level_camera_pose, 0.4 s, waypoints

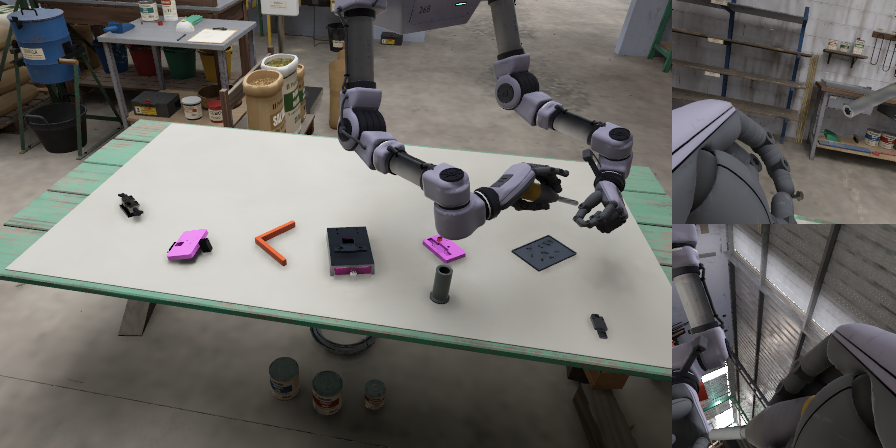R 440 518 851, 93 35 6, 26 -78 56, 25, tips 15 21 124, 22 63 125, 5 61 125, -11 55 122, -36 83 110. L 563 636 895, -72 60 -35, -21 29 93, 0, tips 16 -41 108, 21 -52 109, 5 -45 64, -12 -42 57, -28 -39 52. Base. Camera 827, 1 58 82, 100 -1 0
R610630463593535506526422556025t500500500i500500500m500500500r500500500l500500500 L641659474428560465479529593000t500500500i500500500m500500500r500500500l500500500 B500500500

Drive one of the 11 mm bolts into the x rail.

R617643470589545494541424551011t505539485i498474488m500487493 L650675476445559441446529579000t501497499i500503498r500501501l500501501
